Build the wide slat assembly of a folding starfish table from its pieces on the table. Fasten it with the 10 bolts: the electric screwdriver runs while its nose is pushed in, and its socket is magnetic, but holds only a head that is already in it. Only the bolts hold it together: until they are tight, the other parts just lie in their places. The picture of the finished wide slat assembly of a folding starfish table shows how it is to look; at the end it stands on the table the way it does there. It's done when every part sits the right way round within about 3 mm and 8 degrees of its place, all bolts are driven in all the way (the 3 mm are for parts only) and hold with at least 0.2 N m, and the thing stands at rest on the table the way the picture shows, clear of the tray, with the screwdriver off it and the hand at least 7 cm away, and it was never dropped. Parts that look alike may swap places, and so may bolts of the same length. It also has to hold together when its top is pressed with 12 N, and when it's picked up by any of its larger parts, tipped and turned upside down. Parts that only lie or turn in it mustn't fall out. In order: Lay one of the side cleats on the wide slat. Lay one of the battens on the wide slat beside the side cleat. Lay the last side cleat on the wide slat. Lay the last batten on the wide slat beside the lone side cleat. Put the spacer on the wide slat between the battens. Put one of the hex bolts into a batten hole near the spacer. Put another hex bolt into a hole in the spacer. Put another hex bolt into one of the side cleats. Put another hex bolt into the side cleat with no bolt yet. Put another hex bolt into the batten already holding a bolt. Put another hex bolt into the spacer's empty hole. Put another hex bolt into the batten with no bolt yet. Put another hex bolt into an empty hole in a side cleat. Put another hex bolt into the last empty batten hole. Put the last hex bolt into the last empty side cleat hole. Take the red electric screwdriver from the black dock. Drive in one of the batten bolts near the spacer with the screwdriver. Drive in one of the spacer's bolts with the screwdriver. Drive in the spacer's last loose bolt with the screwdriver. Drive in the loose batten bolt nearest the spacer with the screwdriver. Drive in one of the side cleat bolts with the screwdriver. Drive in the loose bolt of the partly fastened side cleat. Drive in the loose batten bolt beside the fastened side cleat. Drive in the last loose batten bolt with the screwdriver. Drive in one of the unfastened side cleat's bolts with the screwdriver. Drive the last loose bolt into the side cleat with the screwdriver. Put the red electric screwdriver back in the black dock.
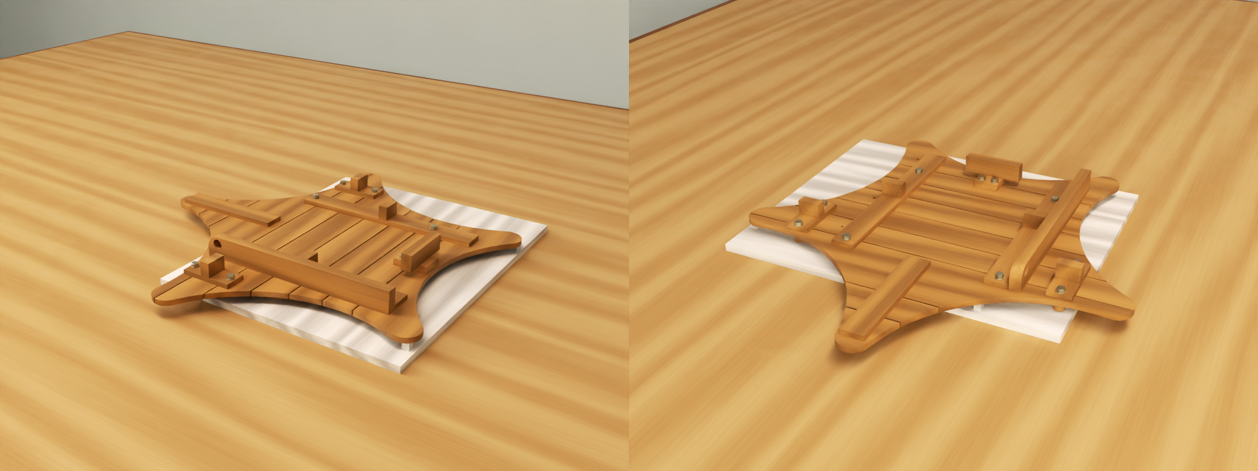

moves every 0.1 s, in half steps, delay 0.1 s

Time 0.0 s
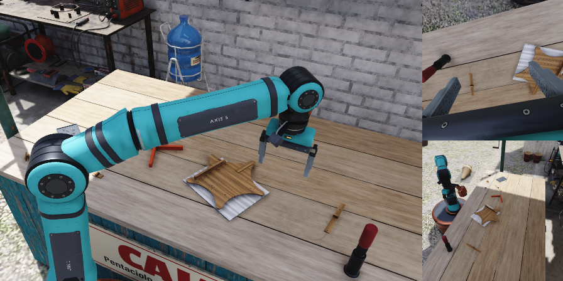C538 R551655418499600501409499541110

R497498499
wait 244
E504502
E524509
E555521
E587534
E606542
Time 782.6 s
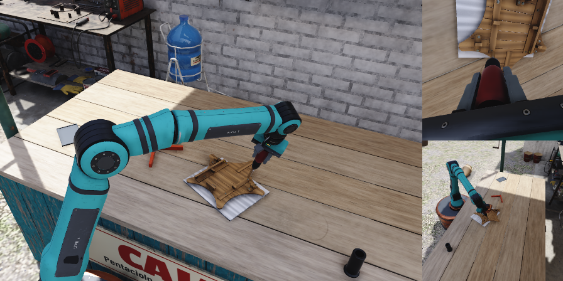C538 R548705486481595526415471543034

R496480502478500484500
R497482504472500481500
R496484502471500479500
R496486502474502480500
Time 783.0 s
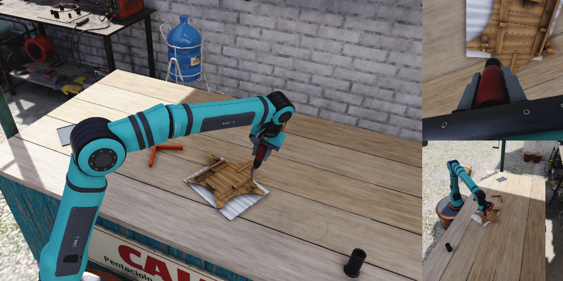C538 R548703486490599513412485546034

R497488499478502484500
R497488499484502488500
R497490499489500492500
R497492499
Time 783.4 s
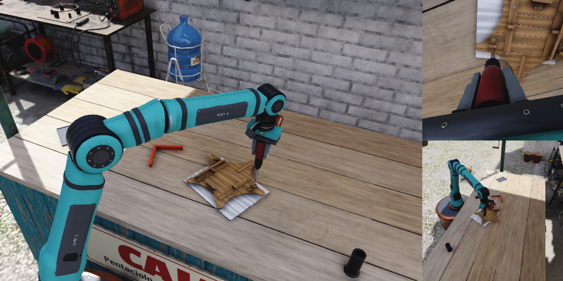C538 R548702487499600501412498548034

hold
hold
hold
hold
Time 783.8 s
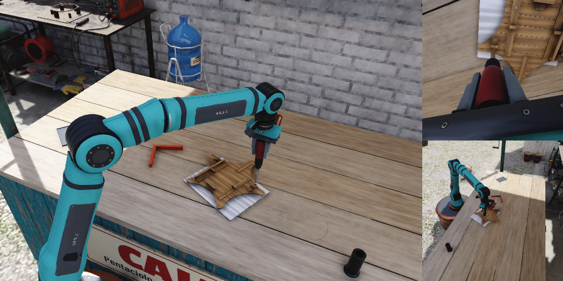C538 R547701487500600499412500547034

hold
hold
hold
hold
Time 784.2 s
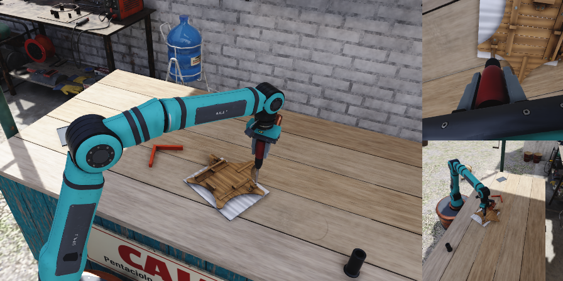C538 R547701487500600499412500547034

hold
hold
hold
hold
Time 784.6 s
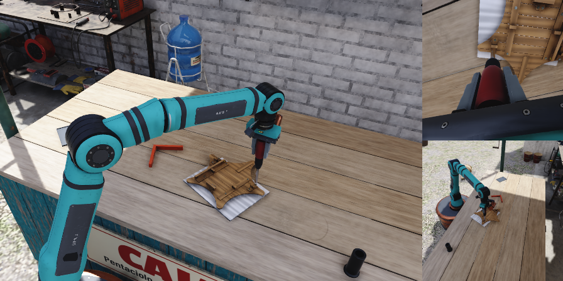C538 R547701487500600499412500547034

hold
hold
hold
hold
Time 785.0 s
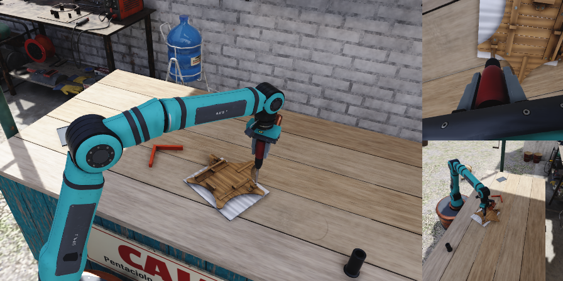C538 R547701487500600499412500547034

hold
hold
hold
hold
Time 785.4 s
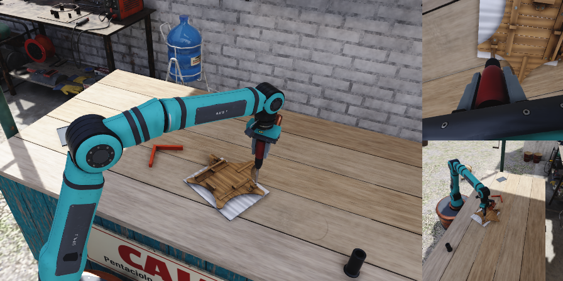C538 R547701487500600499412500547034

hold
hold
hold
hold
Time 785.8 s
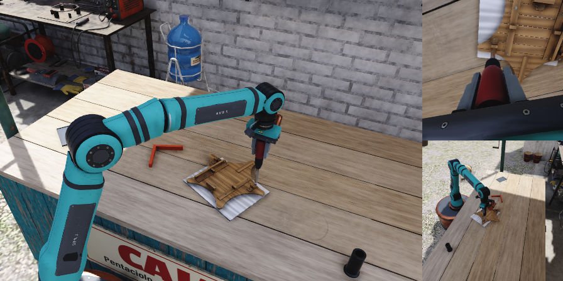C538 R547701487500600499412500547034

hold
hold
hold
hold
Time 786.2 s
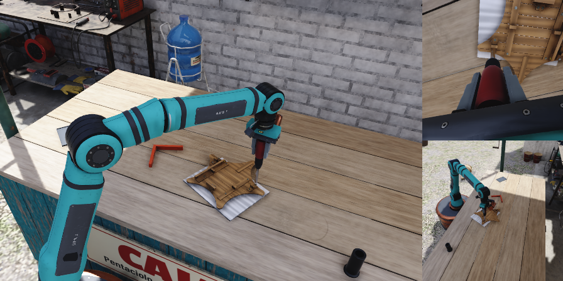C538 R547701487500600499412500547034

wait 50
R498500501
R500506504
R501512506
R500512504
R498510501
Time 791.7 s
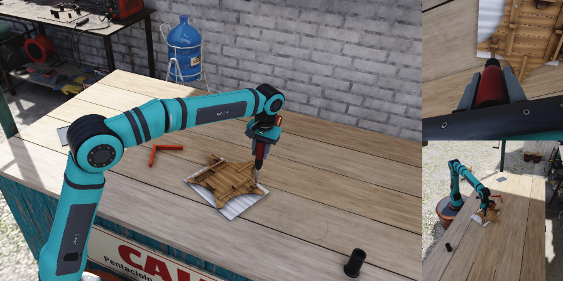C538 R548703487500600499412500547034

R497506499
R497504499
hold
hold
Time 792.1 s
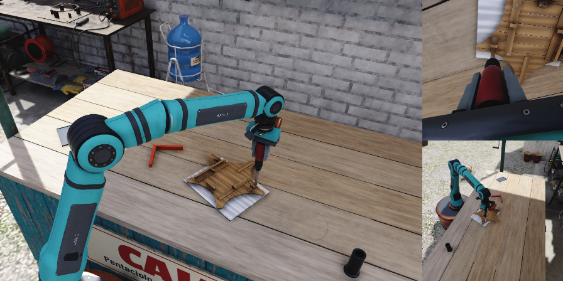C538 R548705488500600499412500548034

hold
R497496499
hold
R497498499
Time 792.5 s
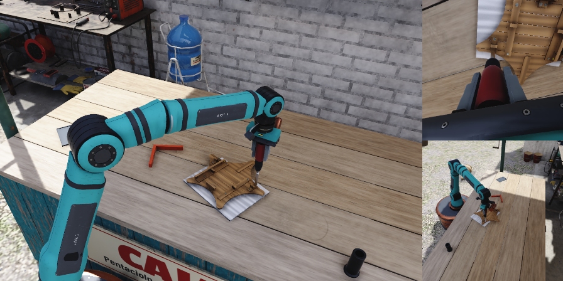C538 R548705488500600499412500548034

R497502499
R497506499
R497508499
R497510499
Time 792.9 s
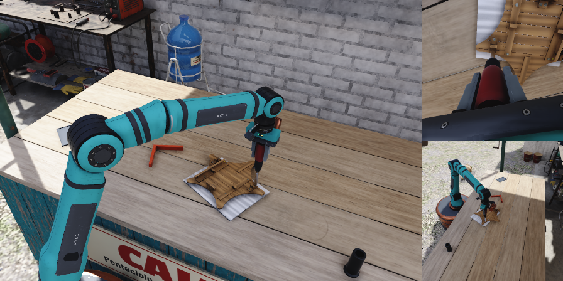C538 R548706488500600499412500548034

hold
hold
hold
hold
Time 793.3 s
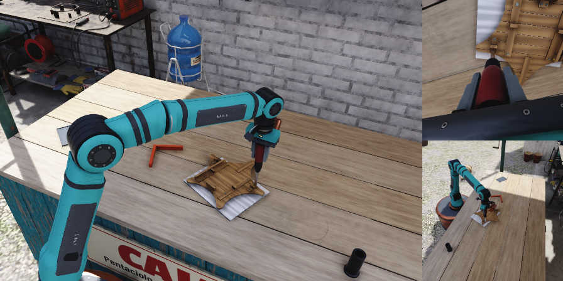C538 R548706488500600499412500547034

hold
hold
R499506498
hold
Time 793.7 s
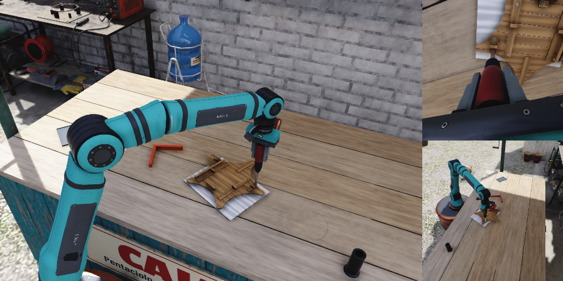C538 R548706488500600499412500547034

hold
R497506499
hold
hold
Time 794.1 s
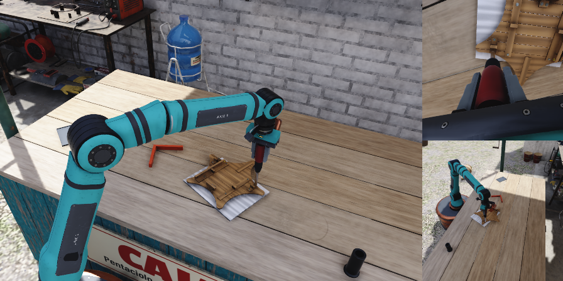C538 R548707488500600499412500547034

hold
hold
hold
hold
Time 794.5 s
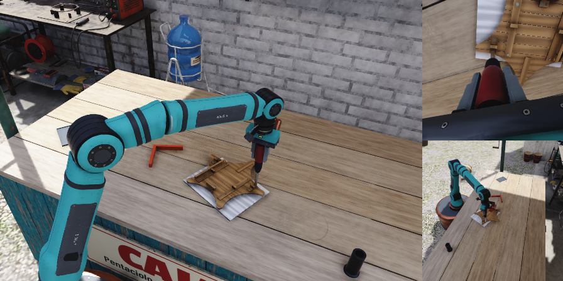C538 R548707488500600499412500547034

hold
R497506499
hold
hold
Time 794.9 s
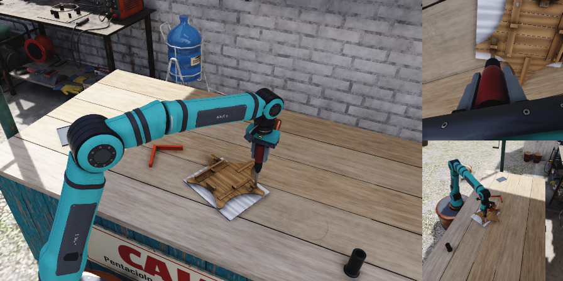C538 R548707488500600499412500547034

hold
hold
hold
hold
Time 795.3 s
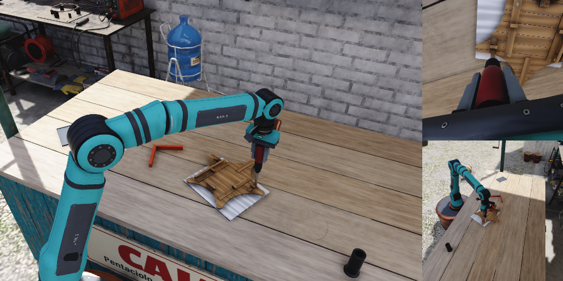C538 R548707488500600499412500547034

R499504498
hold
R499506498
hold
